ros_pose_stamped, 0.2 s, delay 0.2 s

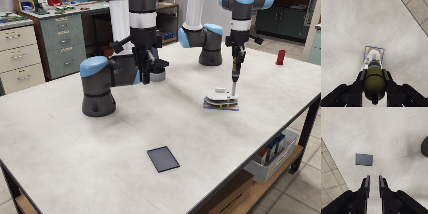R 427 -471 291, 1 -1 -100, -95 30 -1, 18. L 461 28 201, 4 2 -100, 71 -70 1, 33. Camera 1019 -997 628, -61 62 -50, 71 70 0
right_pose: {position: {x: 0.4275, y: -0.4710, z: 0.2913}, orientation: {x: -0.591, y: 0.807, z: -0.004, w: 0.001}}
right_gripper: {position: 0.0185}
left_pose: {position: {x: 0.4607, y: 0.0281, z: 0.2014}, orientation: {x: -0.923, y: -0.385, z: -0.021, w: 0.003}}
left_gripper: {position: 0.0331}

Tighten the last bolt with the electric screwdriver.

right_pose: {position: {x: 0.4276, y: -0.4711, z: 0.2913}, orientation: {x: -0.591, y: 0.807, z: -0.004, w: 0.001}}
left_pose: {position: {x: 0.4598, y: 0.0278, z: 0.1938}, orientation: {x: -0.923, y: -0.385, z: -0.021, w: 0.001}}
left_gripper: {position: 0.0231}
